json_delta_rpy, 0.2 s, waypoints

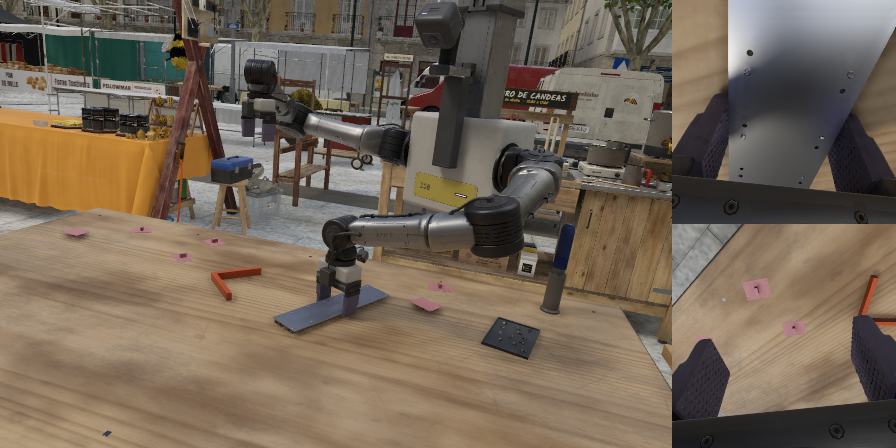R 434 -427 343, 0 0 -100, 0 100 0, 94. L 501 33 15, 1 0 -100, -5 100 0, 74. Base. Camera 1205 756 501, -66 -70 -28, -74 66 9

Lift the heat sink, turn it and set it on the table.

{"left": {"position": {"x": 0.0, "y": 0.0, "z": -0.9}, "rotation": {"roll": -0.1, "pitch": 0.0, "yaw": 0.0}, "grip": 0.94}, "base": {"forward": -0.1, "left": 0.0, "turn_left": 0.0}}
